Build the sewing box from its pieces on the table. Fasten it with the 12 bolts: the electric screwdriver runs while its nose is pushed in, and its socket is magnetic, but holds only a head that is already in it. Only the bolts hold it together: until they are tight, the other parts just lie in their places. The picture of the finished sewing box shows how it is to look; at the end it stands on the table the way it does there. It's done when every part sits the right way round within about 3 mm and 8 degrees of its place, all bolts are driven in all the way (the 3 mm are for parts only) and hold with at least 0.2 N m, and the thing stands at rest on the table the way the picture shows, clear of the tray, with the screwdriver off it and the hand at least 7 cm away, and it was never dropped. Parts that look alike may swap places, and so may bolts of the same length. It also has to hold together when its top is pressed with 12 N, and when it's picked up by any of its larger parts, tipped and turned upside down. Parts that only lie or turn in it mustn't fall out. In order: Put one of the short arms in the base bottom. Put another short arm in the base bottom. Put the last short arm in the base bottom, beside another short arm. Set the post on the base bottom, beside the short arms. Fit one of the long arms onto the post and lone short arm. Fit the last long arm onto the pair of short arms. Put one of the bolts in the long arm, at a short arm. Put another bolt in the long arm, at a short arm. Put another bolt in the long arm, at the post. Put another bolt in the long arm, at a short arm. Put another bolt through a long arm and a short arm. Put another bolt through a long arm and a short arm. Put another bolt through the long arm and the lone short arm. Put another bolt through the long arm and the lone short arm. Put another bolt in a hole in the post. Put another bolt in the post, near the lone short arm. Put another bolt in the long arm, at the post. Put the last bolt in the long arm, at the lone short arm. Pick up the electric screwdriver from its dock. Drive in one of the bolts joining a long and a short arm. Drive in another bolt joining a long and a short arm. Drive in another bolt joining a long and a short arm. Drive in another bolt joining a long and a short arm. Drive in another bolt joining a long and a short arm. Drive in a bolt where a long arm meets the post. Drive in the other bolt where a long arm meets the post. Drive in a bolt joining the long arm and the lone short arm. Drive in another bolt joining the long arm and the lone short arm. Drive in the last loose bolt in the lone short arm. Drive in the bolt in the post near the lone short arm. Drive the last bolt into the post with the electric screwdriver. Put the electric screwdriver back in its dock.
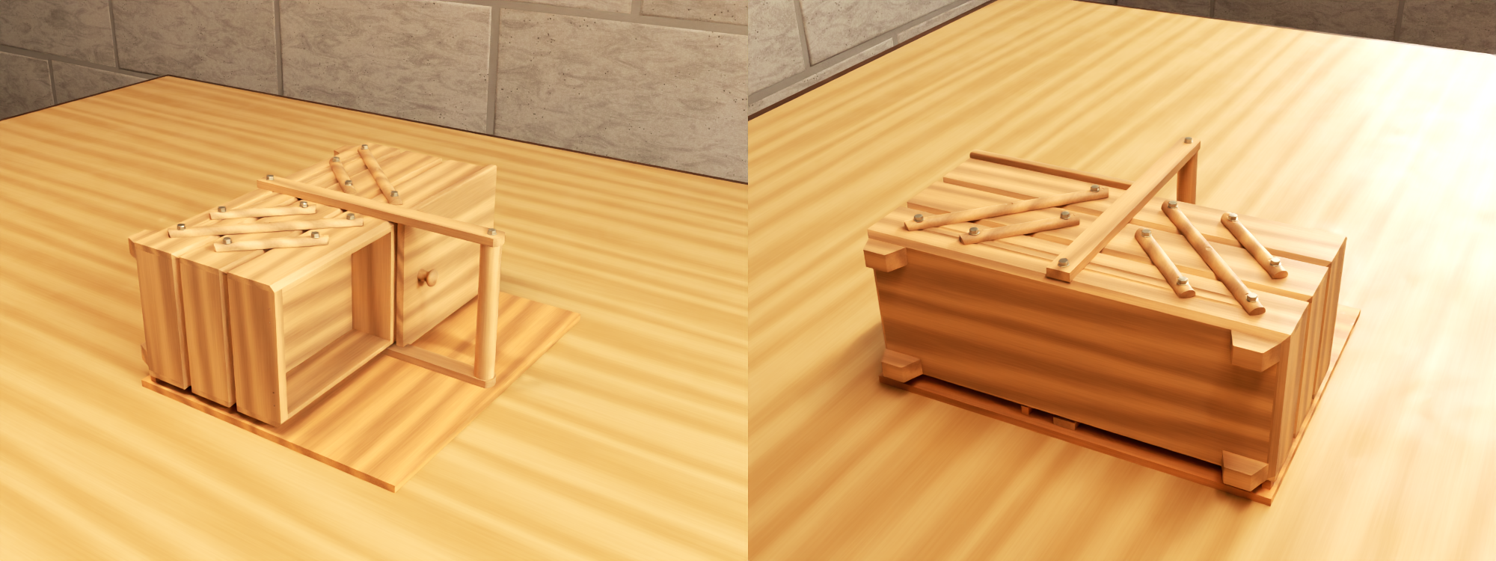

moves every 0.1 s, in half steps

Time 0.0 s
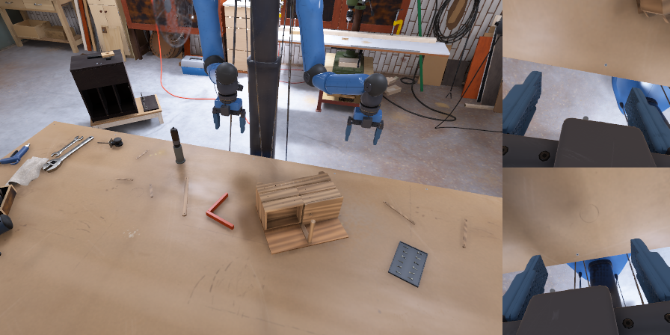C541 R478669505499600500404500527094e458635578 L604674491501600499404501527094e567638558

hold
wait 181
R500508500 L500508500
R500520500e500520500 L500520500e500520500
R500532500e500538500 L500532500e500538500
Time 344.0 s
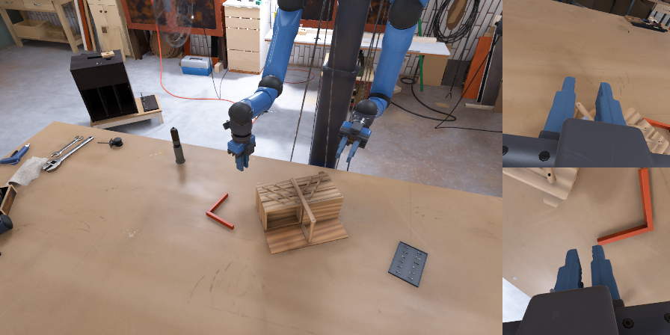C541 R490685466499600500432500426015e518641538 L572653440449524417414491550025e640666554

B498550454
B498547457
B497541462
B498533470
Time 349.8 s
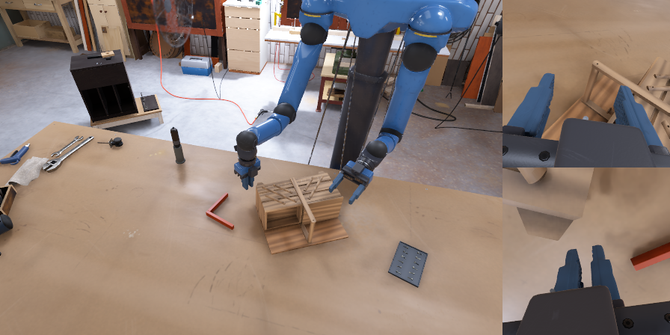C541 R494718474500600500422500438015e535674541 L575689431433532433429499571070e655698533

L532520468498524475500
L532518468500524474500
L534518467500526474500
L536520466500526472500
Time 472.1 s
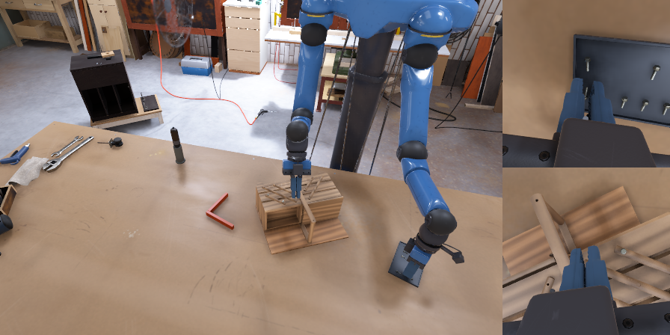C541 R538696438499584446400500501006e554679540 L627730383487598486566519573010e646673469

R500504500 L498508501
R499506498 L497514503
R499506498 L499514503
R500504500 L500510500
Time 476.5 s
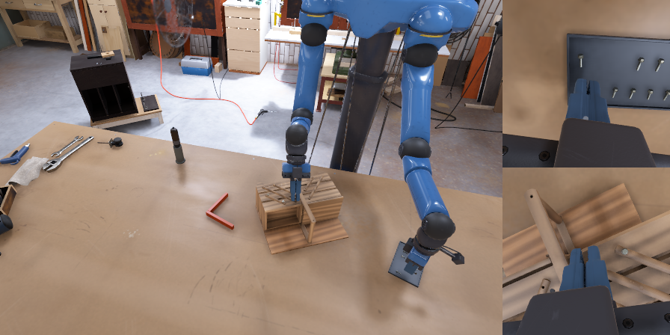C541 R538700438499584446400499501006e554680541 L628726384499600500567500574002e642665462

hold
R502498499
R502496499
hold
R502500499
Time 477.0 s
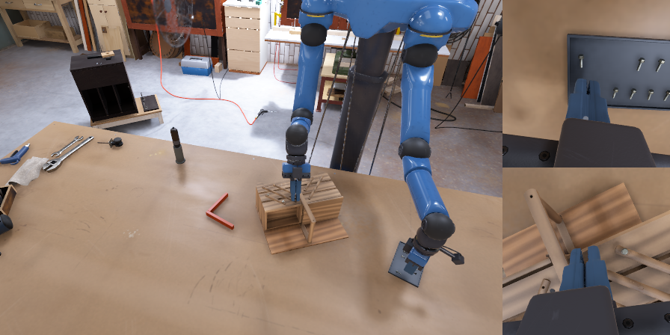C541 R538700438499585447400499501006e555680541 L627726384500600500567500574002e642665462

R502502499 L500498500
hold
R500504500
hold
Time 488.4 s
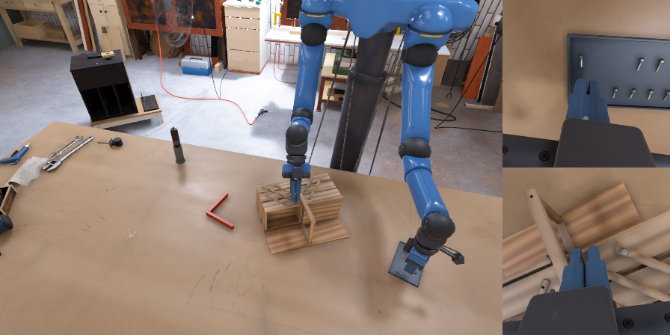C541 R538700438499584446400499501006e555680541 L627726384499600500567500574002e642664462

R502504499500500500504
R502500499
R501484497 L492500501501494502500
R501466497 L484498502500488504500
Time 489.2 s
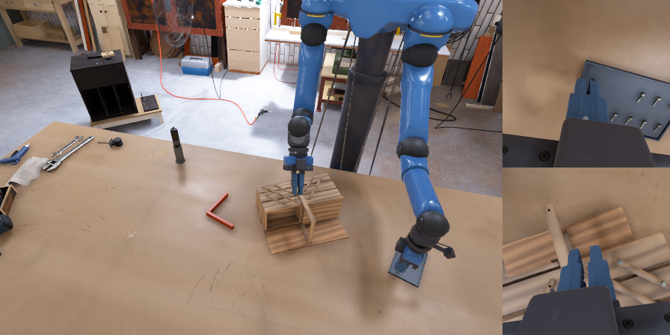C541 R539690436497577437401489491010e555681541 L618724385491600501546503589002e640664462

R508476493478480520500 L453490506505466513500
R508474493476480520500 L454490508507466512500
R510474492476478520500 L454488508509468512500
R510476492476478520500 L454486510509468512500
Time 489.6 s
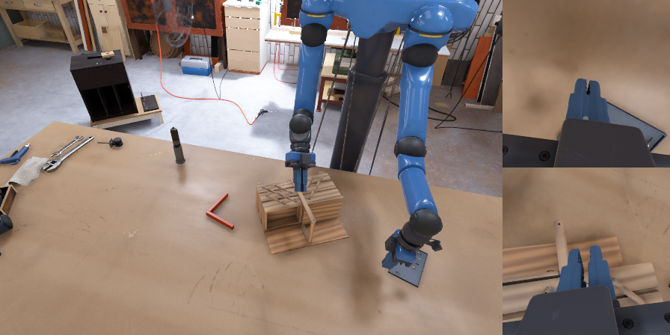C541 R541685434498564424407472479010e556684547 L607722387481598503522501598002e637664462

R508476493475478519500 L454484510509468512500
R510474492477478518500 L455484512511468511500
R510476494478480520500 L456482513513468510500
R510474494476480520500 L456482513513468510500
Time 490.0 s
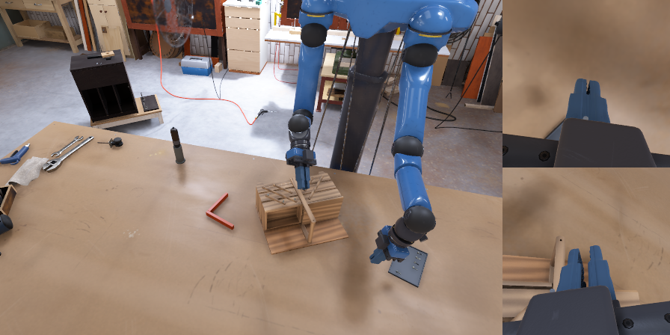C541 R543679432503550413416454471010e557687551 L597719389472596505497494600002e635663462

R510474494476478520500 L456482513513468512500
R510476492477478518500 L457482515515470511500
R506484489480482515500 L457482515516470509500
R503494481484486513500 L458482515516470509500
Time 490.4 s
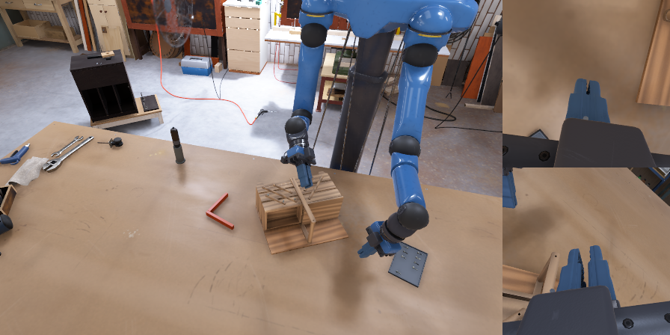C541 R544675430511536407428439468010e556688554 L587715392463593508474481595002e633663463

R501506476490492508500 L458482515519470510500
R497514477 L457482517519470510500
R498510486 L457480517518472508500
L458480519520472507500
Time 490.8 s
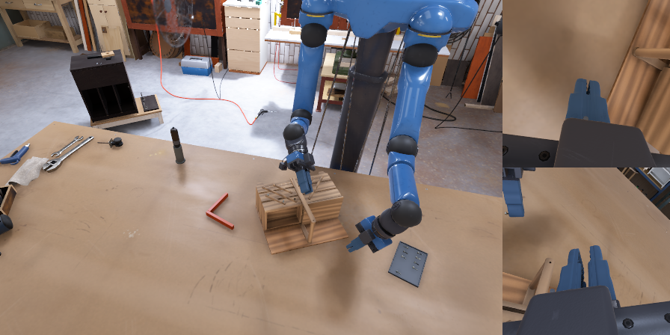C541 R544677426512534407430436468010e556687552 L578711396455588512455466583002e631663463

L458476519522472506500
L460478518522474506500
L463478519522474506500
L463478521524474506500
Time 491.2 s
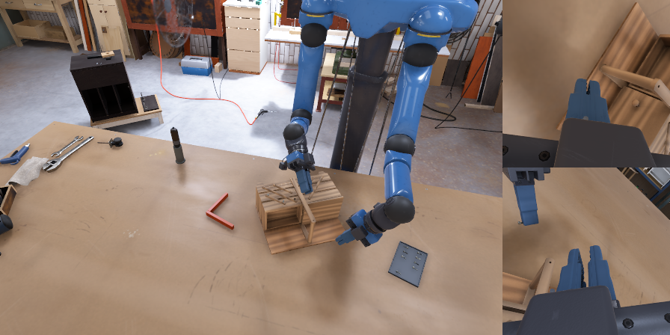C541 R544677426512534407430436468010e556687552 L569706400447583516442451565002e629663464

L461476522526474505500
L462474524526476505500
L462476524526476505500
L465476525527476504500
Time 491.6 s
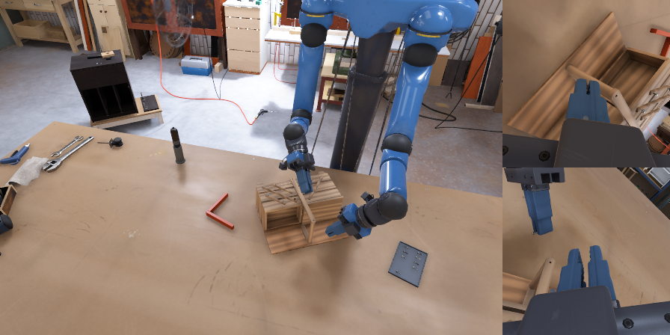C541 R544677426512534407430436468010e556687552 L560701405441578522433438541002e626662465

L465476525527478502500
L466476522527478502500
L468474522529478501500
L468472523530480501500
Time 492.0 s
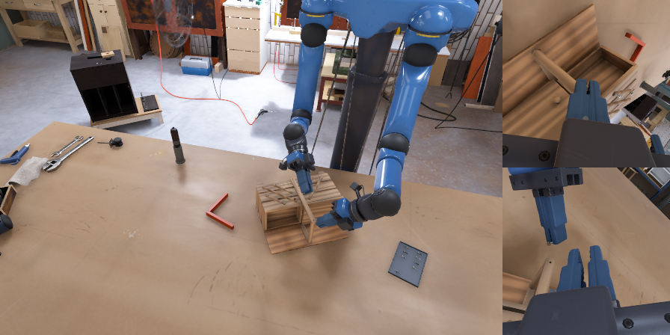C541 R544677426512534407430436468010e556687552 L553695410435571527430431515002e624662465

L467472526530482501500
L467472526530480501500
L469472525530482499500
L469472525530484499500
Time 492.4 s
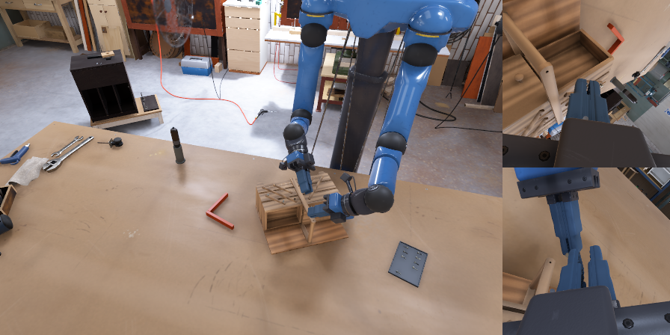C541 R544677426512534407430436468010e556687552 L545689415431564534429430488002e622662466

L471472525530484499500
L476476525527486498500
L482482520521490498500
L490488513514494498500
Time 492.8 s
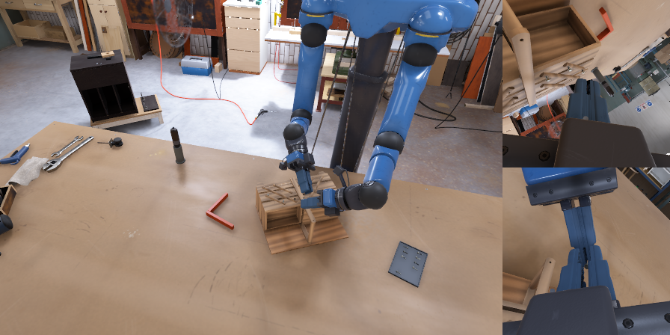C541 R544677426512534407430436468010e556687552 L540684420428558538430435469002e620661467

L495494504
hold
L500498500
L501498502500498500500
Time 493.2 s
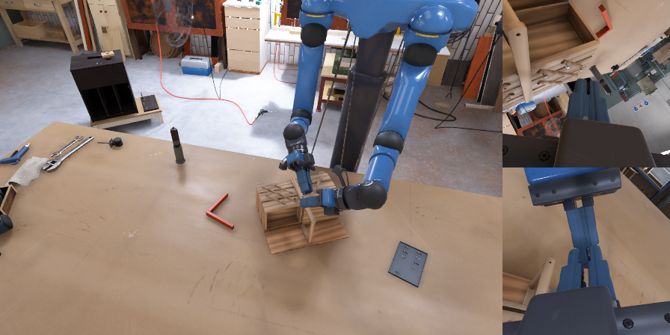C541 R544677426512534407430436468010e556687552 L540684420428558539431436467002e620661467

hold
hold
L500500500
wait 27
R500500500
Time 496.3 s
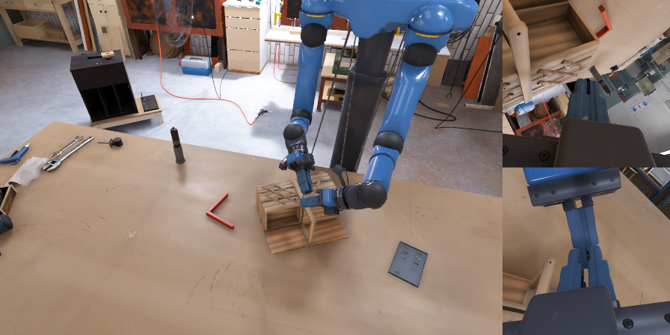C541 R544677426512534407430436468010e556687552 L540684420428558538431436467002e620662467

R496506495
R493512492
R494510491
R497508493
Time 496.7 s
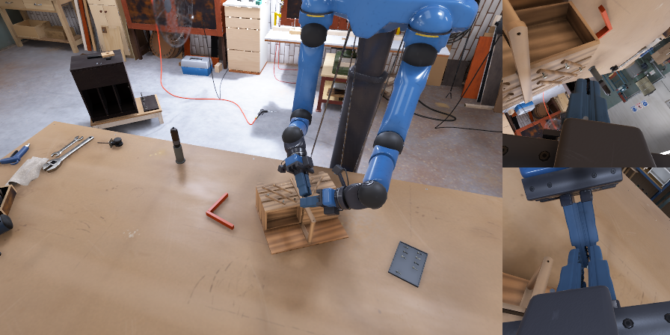C541 R543679424512534407430436468010e555687551 L540684420428558538431436467002e620662467

hold
R500500500
R500498500500500500490
hold
hold
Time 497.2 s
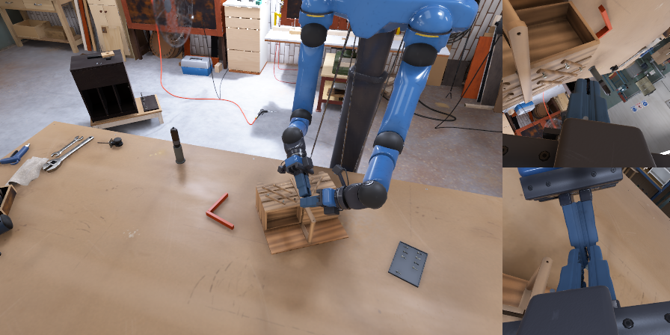C541 R543680424512534407430436468008e555687551 L540684420428558538431436467002e620662467

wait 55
L500498500500500500515
L500498500500500500508
hold
hold
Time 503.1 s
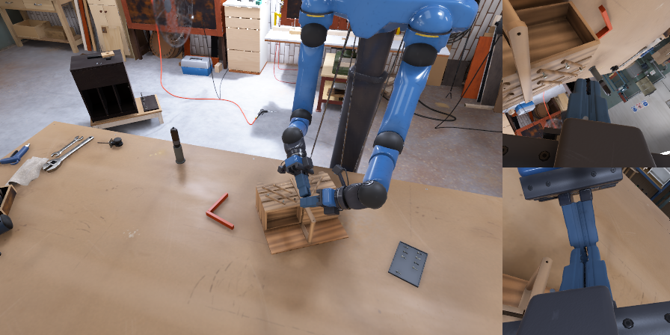C541 R543680424512534407430436468006e555687551 L540684420428558538431436467010e620661467

hold
hold
R499498503 L502500499
R498494512 L512494491
R496490521504500499500 L527488481
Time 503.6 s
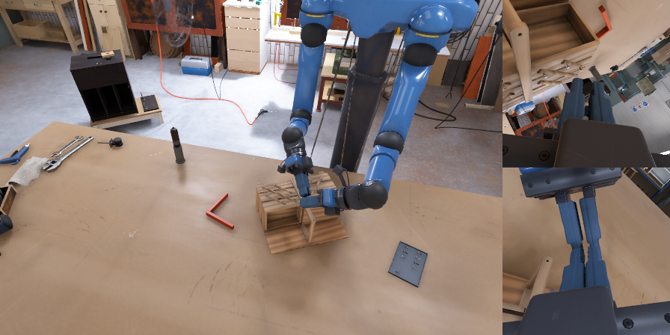C541 R543679425512534407430436468006e555687552 L541684419428558538431436467010e620661466

R487496527513504495500 L547492472500496494500
R476506527520508492500 L565502469499492487500
R465512527526508490500 L578522473496486480500
R463514530530508488500 L582538478496482474500
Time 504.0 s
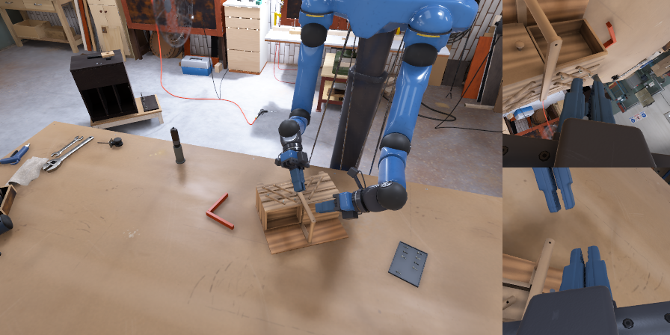C541 R538680431510546412425445463006e553687551 L554684413431565533427442463010e626663465

R461516533530510488500 L583546482497480471500
R461516533530510488500 L583546482497480471500
R460516535532510487500 L585544481498480473500
R461516537532510487500 L588542482495482472500
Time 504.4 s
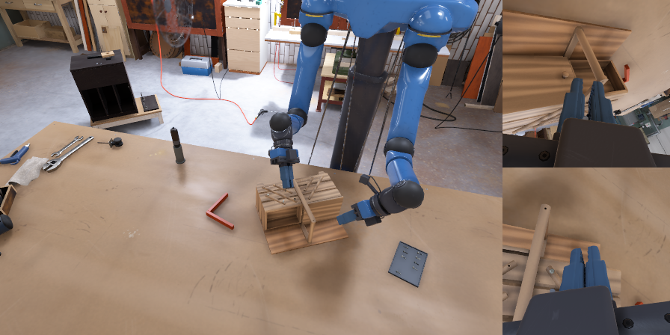C541 R529684438509564424418462458006e549684548 L573694409442579522423457452010e632669469

R460518535532510487500 L588544482495482472500
R462516535532510487500 L586546483497480471500
R463516536530510488500 L588546484497480471500
R463514536530510488500 L588544484497480471500
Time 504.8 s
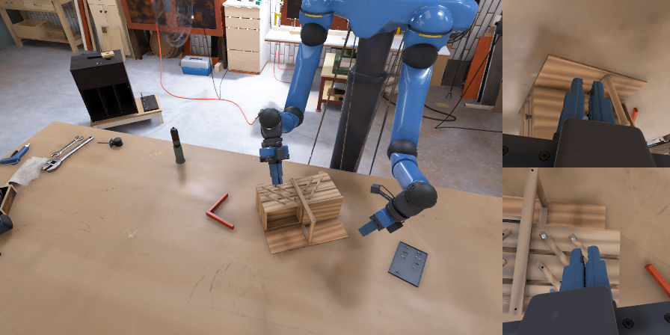C541 R521688446511579440412480458006e543680544 L593705405458590512424472442010e638674472

R465514536530510488500 L587544485497480471500
R466512533530510488500 L587544485495482472500
R472518526524508490500 L587544485495482472500
R480524519517504493500 L588542482497480471500
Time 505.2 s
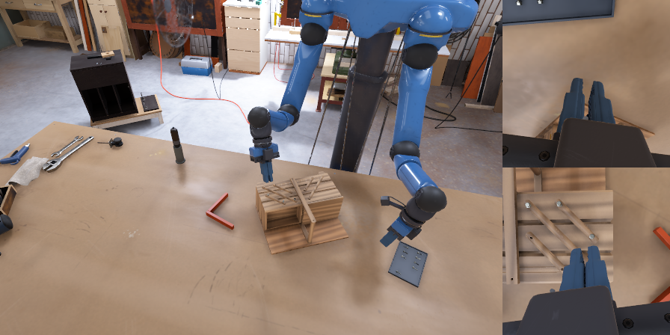C541 R513691453514589457408497462006e538675541 L612714402477597505429486431010e642677474

R487528512509502496500 L588542484497480471500
R496526506 L585540485495482472500
R501516502 L567540490496486478500
L545538495498490484500
